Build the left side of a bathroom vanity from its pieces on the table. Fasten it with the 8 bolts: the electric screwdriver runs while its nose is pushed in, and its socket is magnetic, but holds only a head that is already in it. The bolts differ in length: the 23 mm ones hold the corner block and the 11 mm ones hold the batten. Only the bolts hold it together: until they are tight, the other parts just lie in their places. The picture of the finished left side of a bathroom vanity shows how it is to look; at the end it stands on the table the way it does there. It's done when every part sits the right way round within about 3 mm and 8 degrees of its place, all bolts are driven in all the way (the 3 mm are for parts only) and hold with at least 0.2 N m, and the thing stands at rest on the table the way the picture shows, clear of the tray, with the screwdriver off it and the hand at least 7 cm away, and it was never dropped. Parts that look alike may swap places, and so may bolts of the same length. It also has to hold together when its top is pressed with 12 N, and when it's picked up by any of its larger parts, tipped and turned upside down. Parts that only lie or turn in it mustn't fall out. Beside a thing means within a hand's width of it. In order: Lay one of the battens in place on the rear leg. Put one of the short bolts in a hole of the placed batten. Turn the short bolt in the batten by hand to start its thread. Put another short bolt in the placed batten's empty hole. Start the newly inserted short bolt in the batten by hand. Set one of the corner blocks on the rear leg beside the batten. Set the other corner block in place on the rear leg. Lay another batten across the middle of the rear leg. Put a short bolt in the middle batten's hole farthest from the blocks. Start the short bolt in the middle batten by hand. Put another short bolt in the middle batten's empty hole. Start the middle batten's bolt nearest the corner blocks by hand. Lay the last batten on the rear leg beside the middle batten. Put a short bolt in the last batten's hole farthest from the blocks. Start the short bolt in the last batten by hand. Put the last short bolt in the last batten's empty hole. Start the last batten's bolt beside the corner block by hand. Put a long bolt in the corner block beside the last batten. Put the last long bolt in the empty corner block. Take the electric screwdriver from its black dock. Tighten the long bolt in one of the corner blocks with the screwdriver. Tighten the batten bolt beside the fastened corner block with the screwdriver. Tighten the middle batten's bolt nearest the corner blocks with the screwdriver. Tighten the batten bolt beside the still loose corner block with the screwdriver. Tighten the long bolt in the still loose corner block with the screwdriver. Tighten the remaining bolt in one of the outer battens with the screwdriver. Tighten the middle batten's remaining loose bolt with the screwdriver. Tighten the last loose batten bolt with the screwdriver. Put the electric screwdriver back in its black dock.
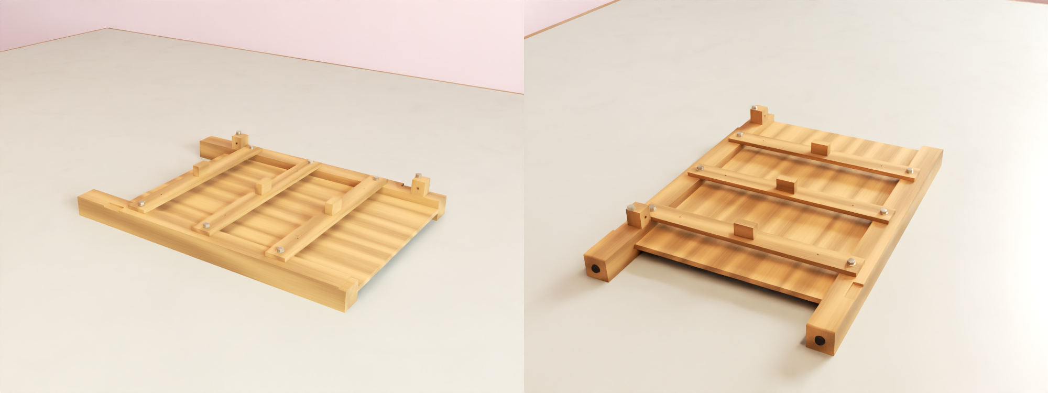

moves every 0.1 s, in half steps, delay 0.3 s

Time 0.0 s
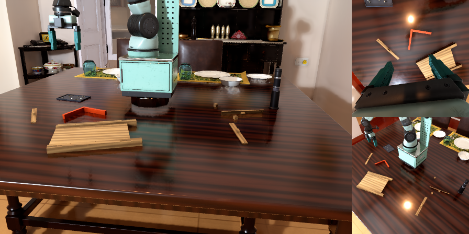C519 R386532559500600500599500487094e436422599

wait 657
R496498499502498501500
R485494497506492499500
R472506496510484499500
R453540495512480501500
R440568496513478502460
R435578497513480502460
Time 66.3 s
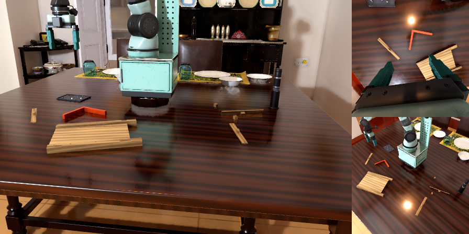C519 R381533558499600505600501495094e433423596

R437576497512482501460
R437582497511484502460
R439588498511484502460
R440590496509484504460
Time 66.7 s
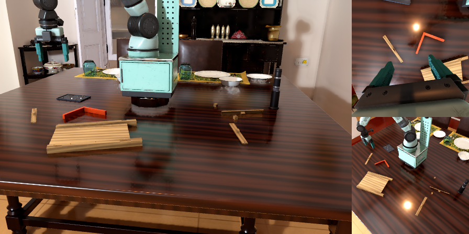C519 R369547557498599513600501509078e418433585

R445586497509486504473
R449584497509486504500
R451586501512484503500
R452590504512482503500
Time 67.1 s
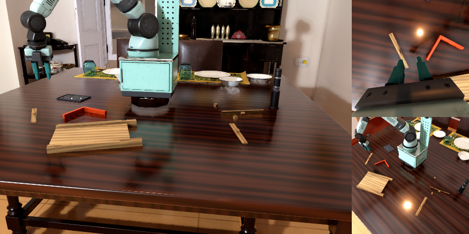C519 R356566557495598520598501520022e405448575

R456588504512482503500
R464578503512482503500
R472568503511484505500
R483552503507490504500
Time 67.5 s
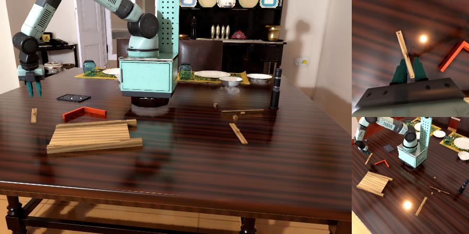C519 R346585557490595528595500532022e396465566

R493536503
R497516501
hold
hold
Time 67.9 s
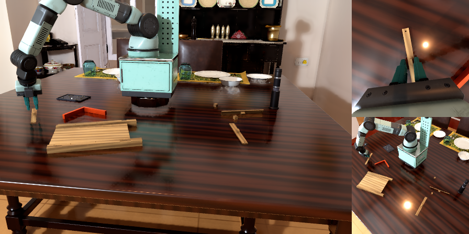C519 R342597558486593533592500540022e393477562

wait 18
R500504500
R500510500
R502514501
R502512501
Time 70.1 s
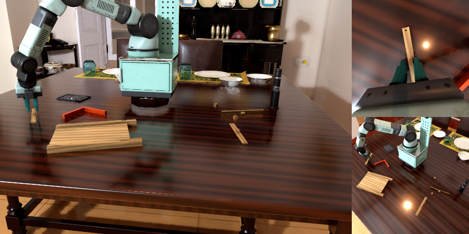C519 R342597558485593533592501540022e393477561

R502510501
R500508500
hold
R500502500
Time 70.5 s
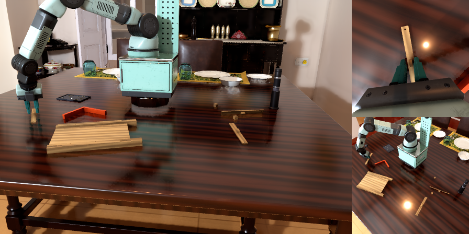C519 R342600558485593533592501540022e393479561

R500502500500500500478
R500500500
hold
hold
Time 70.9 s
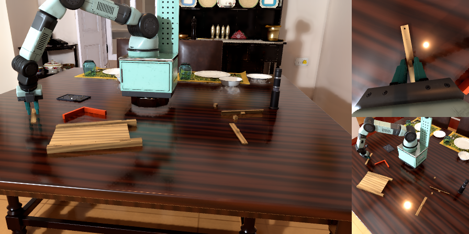C519 R342601558485593533592501540022e393480561

hold
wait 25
R503492499
R511468495
R527450484497502501500
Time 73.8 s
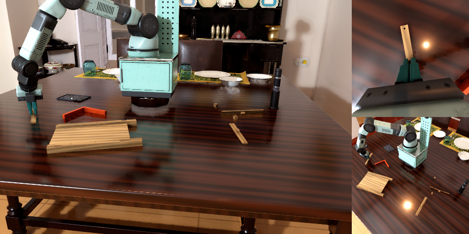C519 R342601558485593533592501540007e393480561

R558448471496504502500
R583458462496504502500
R593466454494504501500
R592474453494504501500
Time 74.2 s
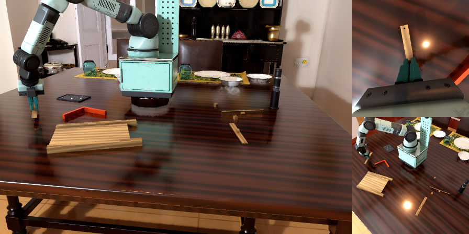C519 R349592555485594531592502538007e398471560

R593482451497504501500
R591486450500504500500
R597488449498504499500
R597488449497504501500
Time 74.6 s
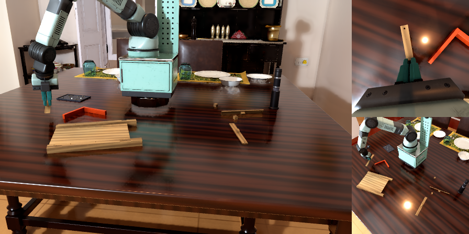C519 R369586545484595528593505536007e412461554

R596488446500504500500
R598490440501504498500
R595490444501504498500
R596492446500504500500
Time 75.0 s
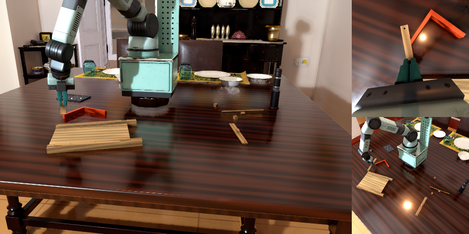C519 R390584534485595528594505533007e426458549

R595498448500504500500
R599504446501504498500
R596508446502504497500
R597512445502504497500
